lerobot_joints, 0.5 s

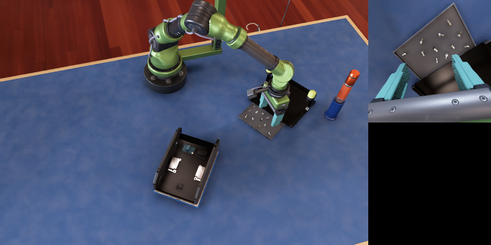R joints -14 39 41 100 -48 62 -44, 309 308 56, 0 0 -100, -99 -11 0, 77. Camera 962 -178 1086, -55 15 -82, 26 97 0
{"j1.pos": -14.2, "j2.pos": 39.4, "j3.pos": 41.5, "j4.pos": 100.0, "j5.pos": -48.5, "j6.pos": 62.0, "j7.pos": -43.7, "grip.pos": 82}

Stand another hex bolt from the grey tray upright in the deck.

{"j1.pos": -12.2, "j2.pos": 34.2, "j3.pos": 42.6, "j4.pos": 104.3, "j5.pos": -45.2, "j6.pos": 61.8, "j7.pos": -39.3, "grip.pos": 100}
